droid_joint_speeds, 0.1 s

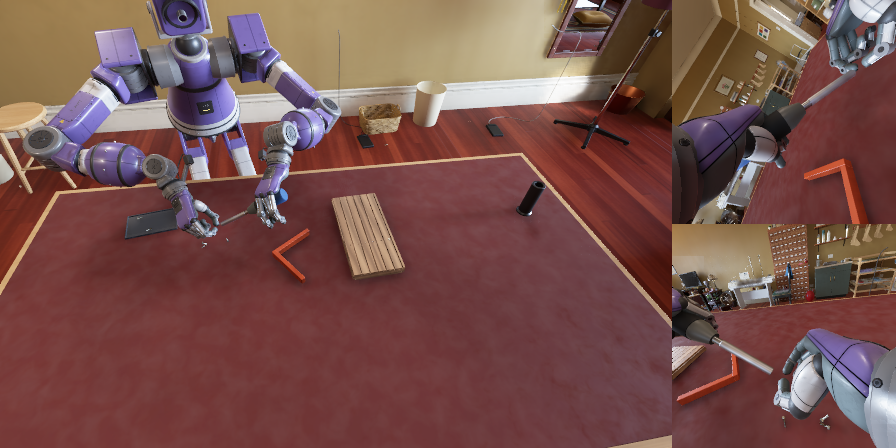R joints 97 51 -83 116 22 -51 120, 580 -73 81, 26 63 -73, 94 -35 3, 1, tips 18 35 106, 18 59 108, 6 43 74, -10 40 66. L joints 89 35 -53 100 37 -55 -1, 663 80 139, 52 9 -85, -60 75 -29, 0, tips 19 -67 114, 22 -74 125, 5 -42 121, -13 -61 121. Torso joints 333. Base. Camera 1292 -41 789, -62 28 -73, 40 92 2

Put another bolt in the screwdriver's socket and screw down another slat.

[0.00, 0.00, 0.00, 0.00, 0.00, 0.00, 0.00, 0.99, 0.000, 0.000, 0.000, 0.000, 0.000, 0.000, 0.000, 0.000, 0.000, 0.000, 0.000, 0.000, 0.00, 0.00, 0.00, 0.00, 0.00, 0.00, 0.00, 1.00, 0.000, 0.000, 0.000, 0.000, 0.000, 0.000, 0.000, 0.000, 0.000, 0.000, 0.000, 0.000, 0.000, 0.000, 0.000, 0.00]
